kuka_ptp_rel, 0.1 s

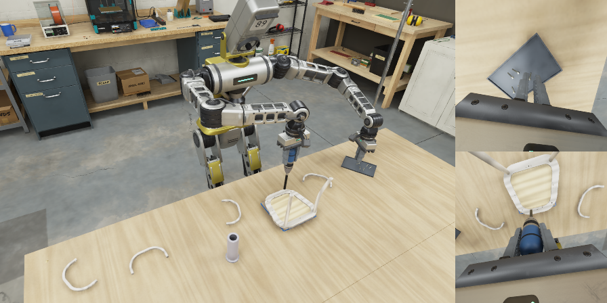R joints 94 12 -92 83 94 -89 71, 457 1 208, 0 0 -100, 0 -100 0, 35. L joints 62 67 -80 77 85 -73 -103, 442 454 39, -1 -3 -100, -93 37 0, 11. Torso joints 405. Base. Camera 1118 -639 907, -70 39 -60, 48 88 2

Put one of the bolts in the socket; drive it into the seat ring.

R: PTP_REL {A1 -0.20, A2 0.19, A3 -0.10, A4 0.51, A5 -0.20, A6 0.17, A7 0.31}
R: GRIP(24.8)
